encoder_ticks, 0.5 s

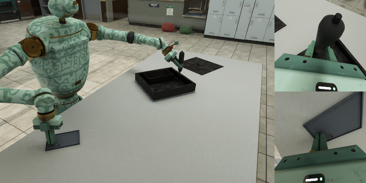R joints 37 78 -38 115 95 -100 125, 430 -445 778, 8 -15 -99, 87 50 -1, 4. L joints 81 52 -65 78 64 -61 54, 739 411 905, 75 9 -65, 12 -99 0, 35. Torso joints 221. Base. Camera 1088 -805 1407, -43 75 -50, 87 50 0
2469,2933,1611,3356,3125,911,3466,4,2972,2643,1309,2930,2781,1355,2663,35,221,0,0,2048

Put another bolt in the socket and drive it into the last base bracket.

2477,2927,1625,3274,3247,926,3364,7,2971,2644,1310,2930,2781,1356,2661,26,221,0,0,2048
